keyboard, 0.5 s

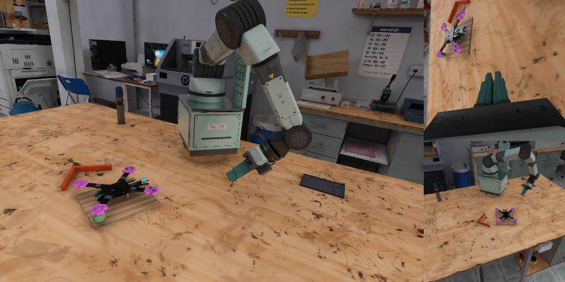R 89 373 663, -71 69 10, 52 43 74, 6. Camera 1220, 3 37 93, 100 -7 0

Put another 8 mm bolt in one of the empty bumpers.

> a96 r7 s51 i7 q11 j9 x6
